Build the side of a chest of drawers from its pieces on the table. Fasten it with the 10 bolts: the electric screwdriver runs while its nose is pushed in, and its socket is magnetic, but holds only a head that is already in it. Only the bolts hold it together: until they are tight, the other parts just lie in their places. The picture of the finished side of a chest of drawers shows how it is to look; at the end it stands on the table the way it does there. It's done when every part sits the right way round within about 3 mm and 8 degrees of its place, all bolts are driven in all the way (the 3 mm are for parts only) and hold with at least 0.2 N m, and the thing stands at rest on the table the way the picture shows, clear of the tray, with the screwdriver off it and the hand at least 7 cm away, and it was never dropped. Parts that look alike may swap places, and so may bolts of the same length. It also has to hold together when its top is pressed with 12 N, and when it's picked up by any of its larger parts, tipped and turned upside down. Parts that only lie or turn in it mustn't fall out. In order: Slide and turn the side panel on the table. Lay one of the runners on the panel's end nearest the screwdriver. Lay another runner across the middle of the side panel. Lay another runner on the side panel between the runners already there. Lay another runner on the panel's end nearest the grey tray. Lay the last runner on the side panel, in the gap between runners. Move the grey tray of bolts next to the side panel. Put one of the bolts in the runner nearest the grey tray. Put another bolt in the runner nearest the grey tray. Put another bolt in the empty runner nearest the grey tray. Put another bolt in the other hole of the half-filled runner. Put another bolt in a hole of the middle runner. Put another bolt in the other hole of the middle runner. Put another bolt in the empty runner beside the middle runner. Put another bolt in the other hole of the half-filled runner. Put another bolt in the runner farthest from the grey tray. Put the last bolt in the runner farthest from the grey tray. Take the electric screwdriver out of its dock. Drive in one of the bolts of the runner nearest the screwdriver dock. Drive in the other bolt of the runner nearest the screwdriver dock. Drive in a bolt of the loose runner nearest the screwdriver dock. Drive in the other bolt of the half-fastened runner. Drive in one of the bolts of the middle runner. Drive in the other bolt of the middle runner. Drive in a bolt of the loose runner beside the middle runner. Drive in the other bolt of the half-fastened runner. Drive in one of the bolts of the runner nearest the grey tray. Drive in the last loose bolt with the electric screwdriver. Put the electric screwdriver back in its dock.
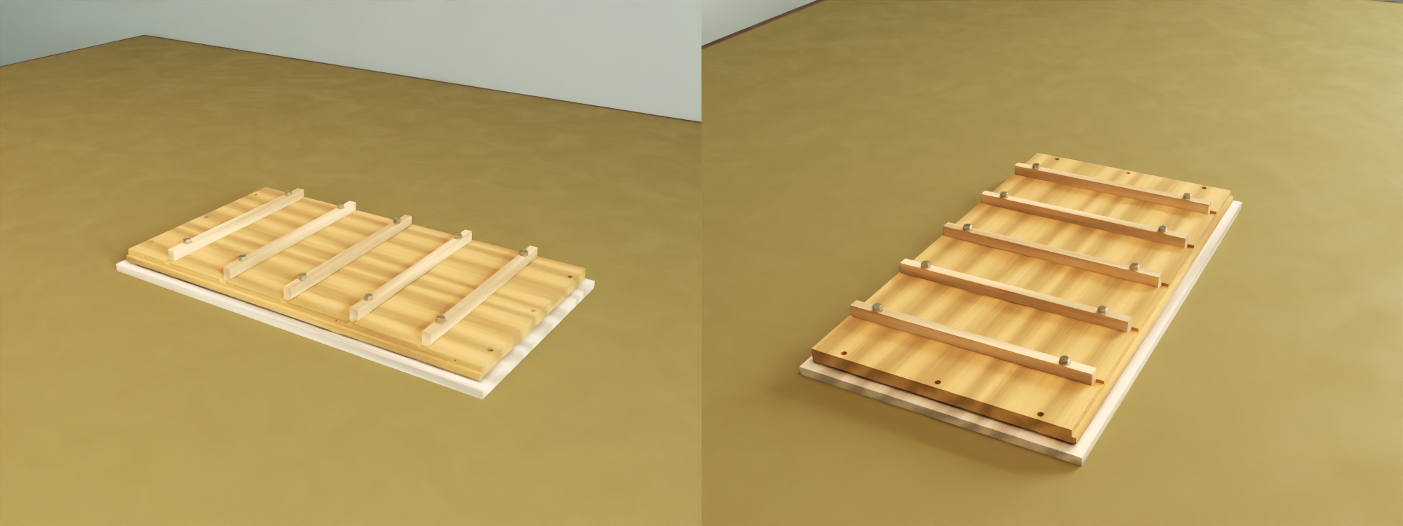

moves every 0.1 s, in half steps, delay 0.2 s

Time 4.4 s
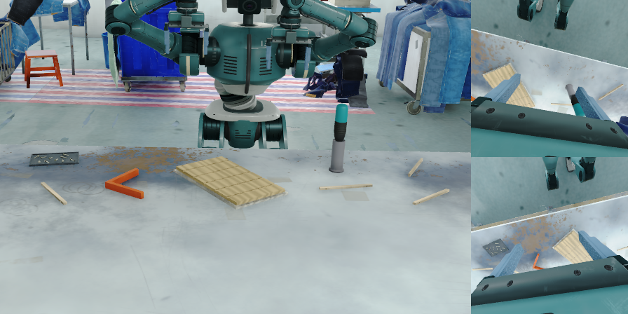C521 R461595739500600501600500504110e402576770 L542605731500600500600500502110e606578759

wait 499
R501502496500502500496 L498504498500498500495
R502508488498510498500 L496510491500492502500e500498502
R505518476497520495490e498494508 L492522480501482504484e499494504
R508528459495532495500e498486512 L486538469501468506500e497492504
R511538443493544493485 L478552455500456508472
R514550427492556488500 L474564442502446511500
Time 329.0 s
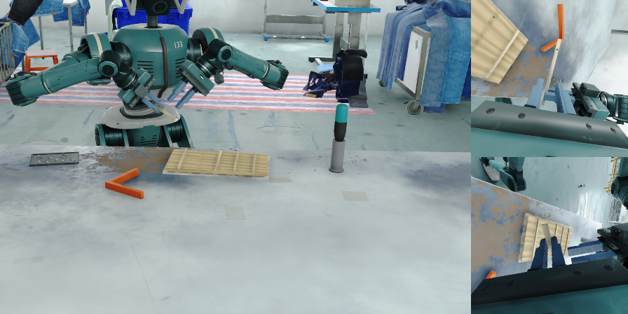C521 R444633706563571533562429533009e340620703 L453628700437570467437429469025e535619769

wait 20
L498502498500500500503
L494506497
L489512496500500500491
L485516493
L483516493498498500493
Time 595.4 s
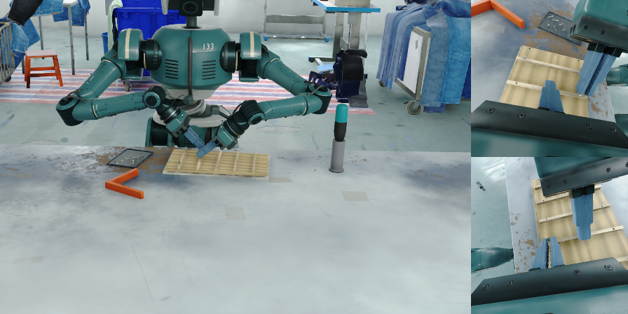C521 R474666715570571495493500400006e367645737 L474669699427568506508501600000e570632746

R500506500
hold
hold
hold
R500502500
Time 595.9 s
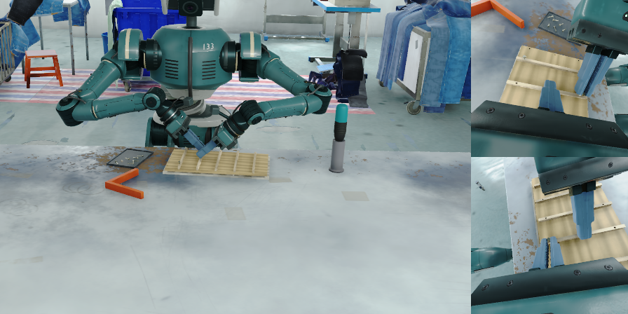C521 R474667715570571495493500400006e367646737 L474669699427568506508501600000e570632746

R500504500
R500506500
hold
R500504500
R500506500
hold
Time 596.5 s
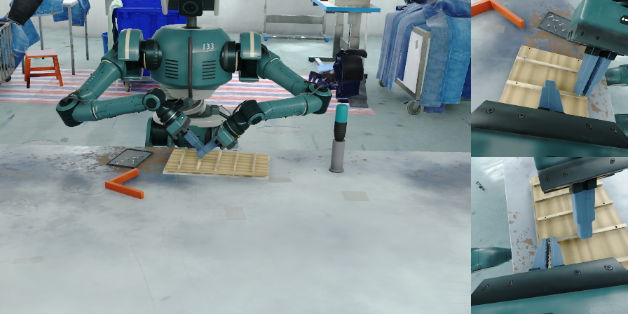C521 R474668715570571495493500400006e367646738 L474669699427568506508501600000e570632746

R500504500
hold
hold
hold
hold
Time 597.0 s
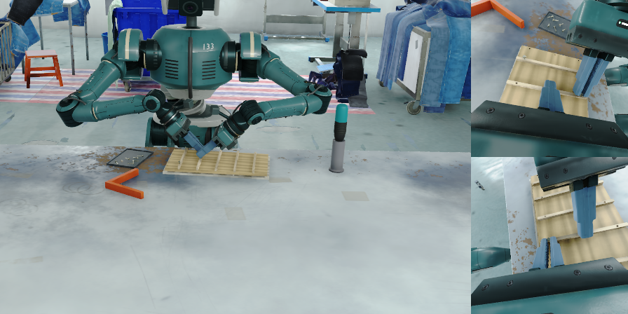C521 R474669715570571495493500400006e367647738 L474669699427568506508501600000e570632746

Re509520508
hold
hold
hold
hold
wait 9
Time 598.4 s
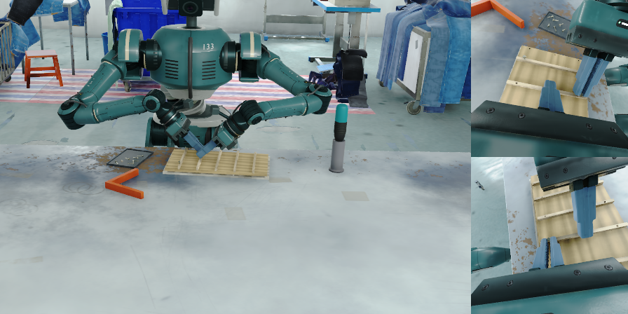C521 R474669715570571495493500400006e368649739 L474669699427568506508501600000e570632746

hold
hold
hold
hold
R500500500500500500515
R500500500500500500507
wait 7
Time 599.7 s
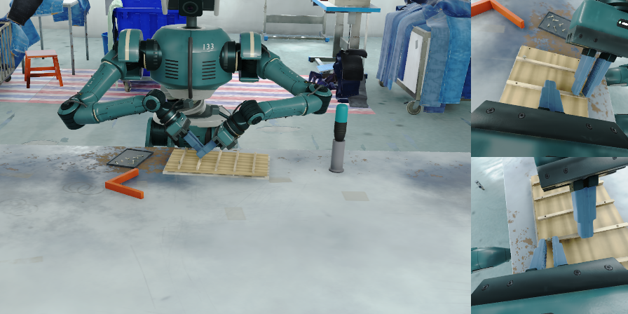C521 R474669715570571495493500400013e368649739 L474669699427568506508501600000e570632746

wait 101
R500498500
R500496498
R500488498
R500482500
R498476500502502500500
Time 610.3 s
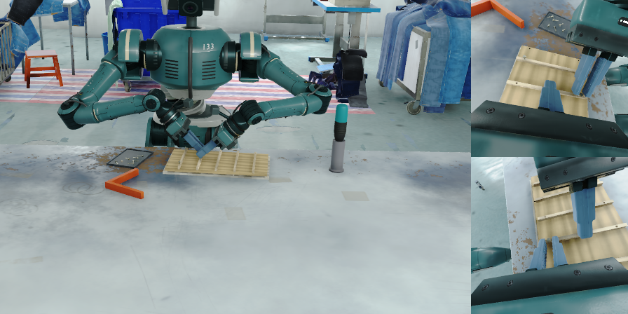C521 R474667715570571495493500400013e368649738 L474669699427568506508501600000e570632746

R496472497506506501500
R489474496516514501500
R479478494529524499500
R467482490539534499500
R461488489547542501500
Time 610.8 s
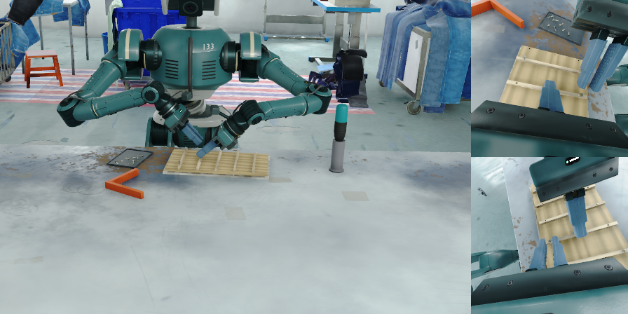C521 R471661714569572496482512402013e367646737 L474669699427568506508501600000e570632746

R458492488551546502500
R456494487551548502500
R456498487550546504500
R456500487552546504500
R456500487550548505500
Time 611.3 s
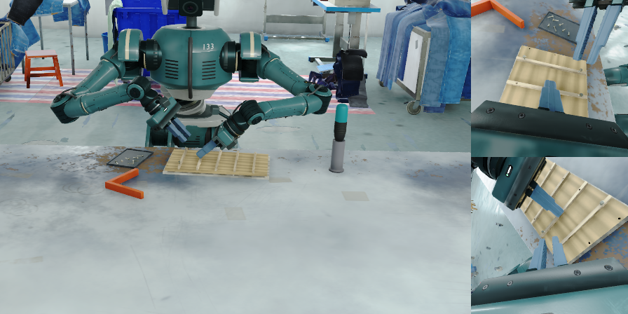C521 R459659711567574502442554439013e361644741 L474669699427568506508501600000e570632746

R456502485550548505500
R456500485550548505500
R456502485549548507503
R456502485549548509500
R456500485549548509496
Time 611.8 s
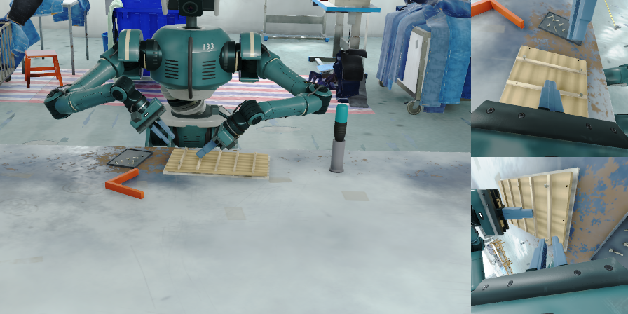C521 R448658708565576506425565495016e355641744 L474669699427568506508501600000e570632746

R454500487549550509500
R456502487549550509500
R458506486549548511500
R458510486547548511500
R458514488546548513500
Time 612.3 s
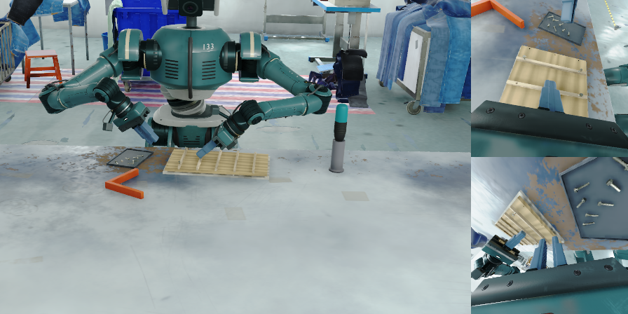C521 R436658704563577513432546557012e350638747 L474669699427568506508501600000e570632746

R459518490546548513500
R465522489542544514500
R471528490535538511500
R481530494523526508500
R488528498515514505500
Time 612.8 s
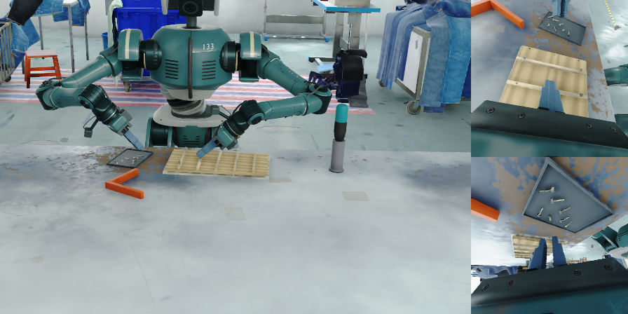C521 R426664701560578518462508592012e347636749 L474669699427568506508501600000e570632746

R494522497508508502500
R498516500
R500510500
hold
hold
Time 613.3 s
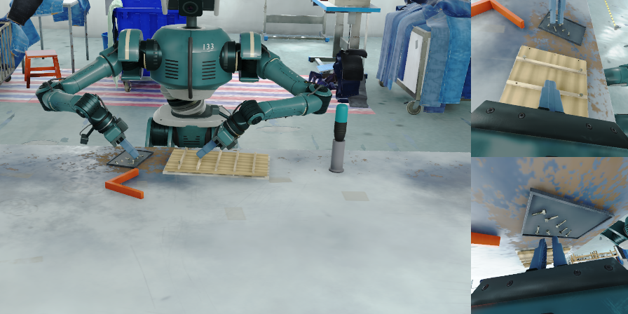C521 R424669701560578519469501595012e347637750 L474669699427568506508501600000e570632746

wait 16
R500500500500498502503
R498502500500492502500
R498506500500488500496
R498508502500488500500
R498510502500490500500
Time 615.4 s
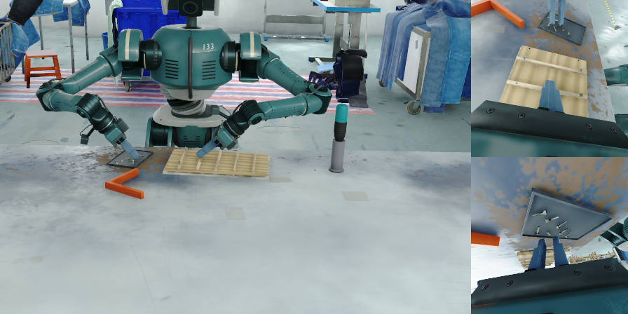C521 R424669700558578521465501594015e348638749 L474669699427568506508501600000e570632746

R498512500
R500512500500498500504
R500508500
R500506500
hold
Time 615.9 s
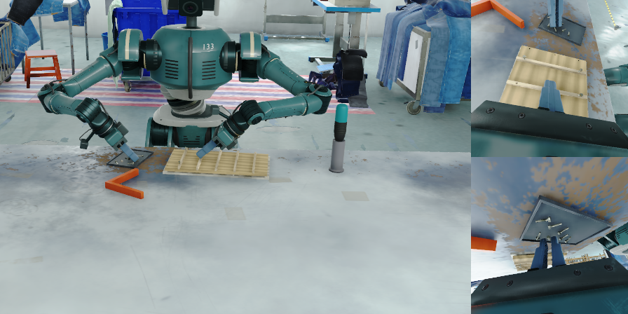C521 R424672701557578525459501591009e349639748 L474669699427568506508501600000e570632746

hold
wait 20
R500502498500500500491
hold
hold
hold
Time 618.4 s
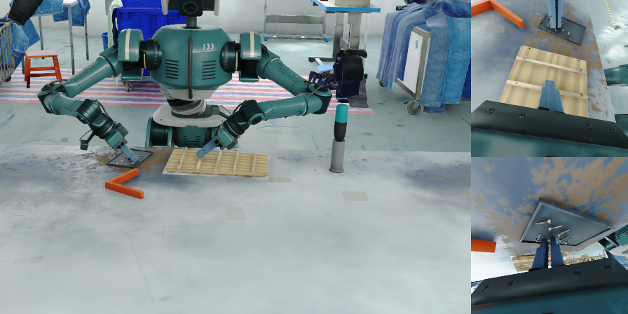C521 R424672701557578525460501591006e349639748 L474669699427568506508501600000e570632746

hold
hold
hold
hold
hold
hold
hold
hold
hold
hold
hold
hold
R500502500
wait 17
R500500500
R500496500
R502490498498498500500
R505482497494494499500
R509474496487486495500
R516468493478476490500
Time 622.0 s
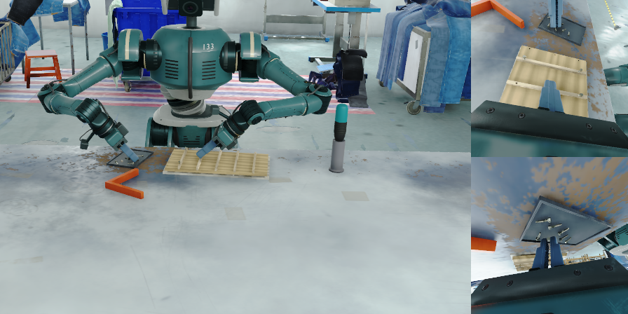C521 R424670701557579524458503591006e349638748 L474669699427568506508501600000e570632746

R524466490468466486500
R531466490458458484500
R535468488452452483500
R537474487452450485500
R539480485450450484500
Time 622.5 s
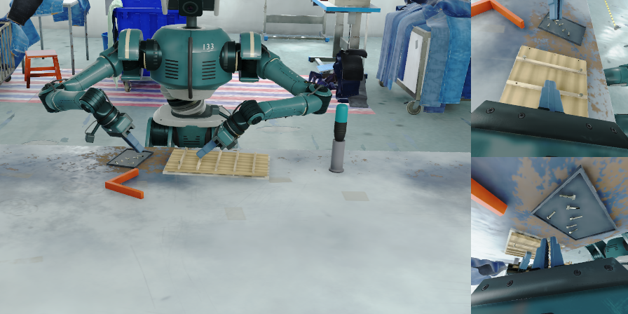C521 R431661698560578518433537565006e352637744 L474669699427568506508501600000e570632746

R542488484450450484500
R544494484450450486500
R548498483449452488500
R548500483447452488500
R548500483447450490500
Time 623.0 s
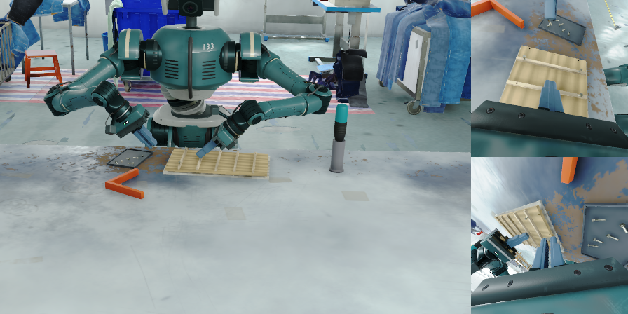C521 R441658695563577511422562510006e359640739 L474669699427568506508501600000e570632746

R546500482449450492500
R548500483447452492500
R548500485447454492500
R548500485446452494500
R548500483446452496500
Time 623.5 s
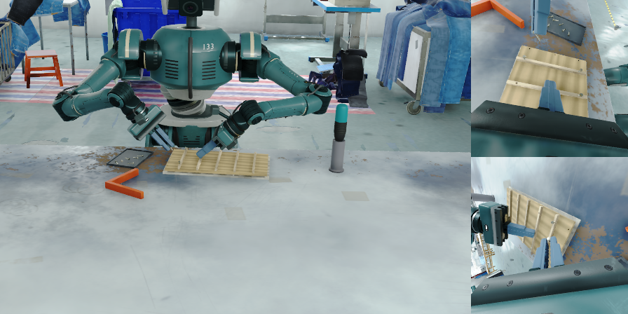C521 R454659690567574503439557444006e367642735 L474669699427568506508501600000e570632746

R548502483446452496500
R544504484447454498500
R542510484449458498500
R535514488460466498500
R526520493472476499500
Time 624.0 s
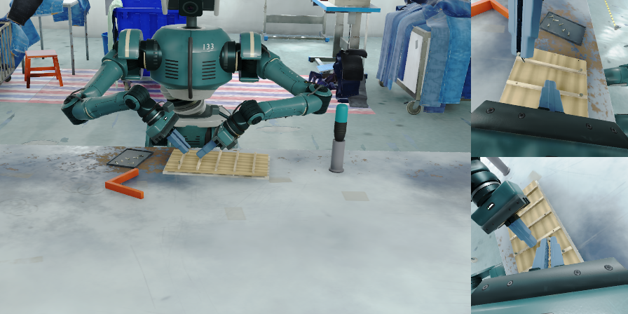C521 R467659685569572497477518405006e375643731 L474669699427568506508501600000e570632746

R515522495484486501500
R507522497492494500500
R500518498
R498514500500500500500
hold
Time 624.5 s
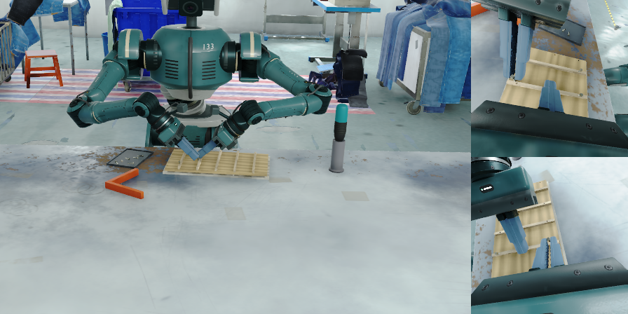C521 R472665683570571494493499400006e378645731 L474669699427568506508501600000e570632746

hold
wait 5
R500502498
hold
hold
hold
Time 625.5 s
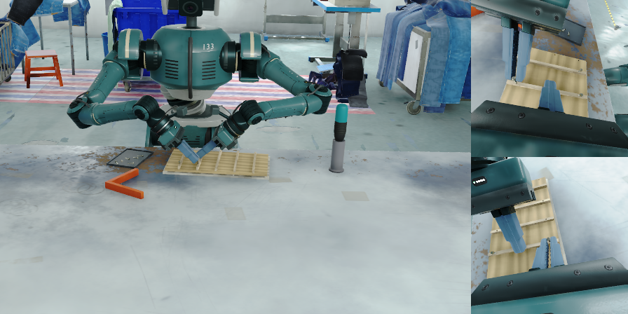C521 R472666683570571494493499400006e378646732 L474669699427568506508501600000e570632746

hold
R500500500
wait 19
R500502500
R500504500
R500506500
R500506500
R500506500
hold
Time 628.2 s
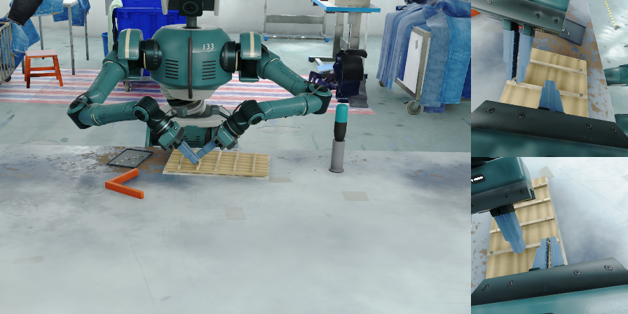C521 R472667683570571494493499400006e378646732 L474669699427568506508501600000e570632746

R500506500
hold
R500504500
R500504500
R500504500
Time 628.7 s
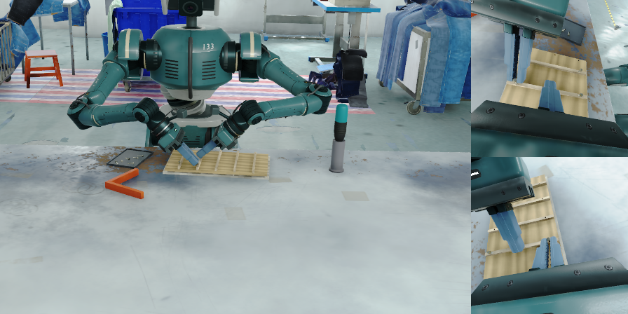C521 R472668683570571494493499400006e378647732 L474669699427568506508501600000e570632746

R500504500
R500506500
hold
R500504500
R500504500
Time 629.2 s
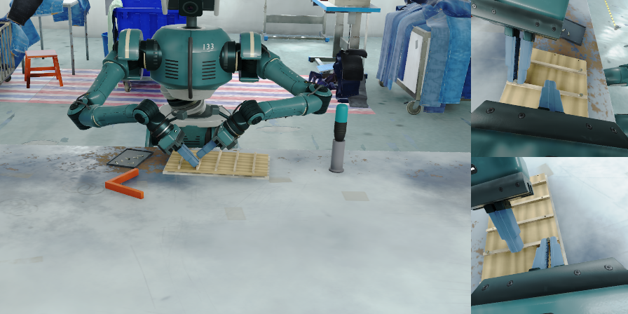C521 R472669683570571494493499400006e378647732 L474669699427568506508501600000e570632746

R500506500
hold
hold
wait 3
Re493488495
hold
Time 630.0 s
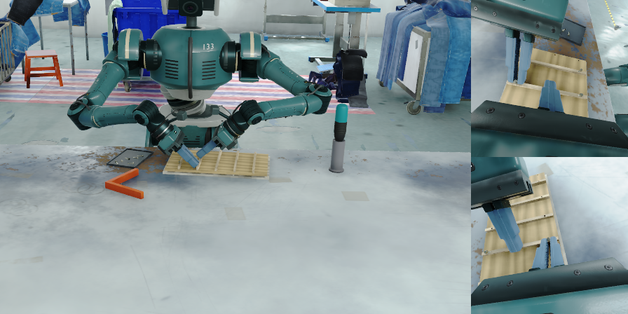C521 R472670683571571494493499400006e378647733 L474669699427568505508501600000e570632746

hold
hold
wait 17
R500504500500498500514
R500504500500498500507
hold
